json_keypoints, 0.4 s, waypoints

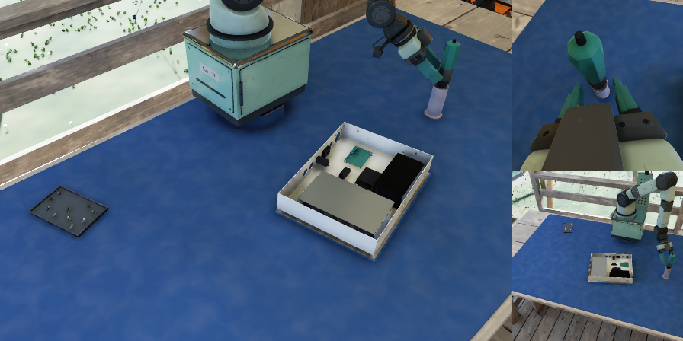R 337 348 134, 62 41 -67, 54 -84 0, 56. Camera 876 -760 830, -55 49 -68, 67 74 0
{"arm": {"points": [262.8, 299.4, 215.0, 316.4, 380.2, 134.6, 358.0, 316.2, 134.3]}}

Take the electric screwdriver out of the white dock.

{"arm": {"points": [286.8, 315.7, 201.2, 340.4, 396.5, 120.9, 382.0, 332.5, 120.6]}}
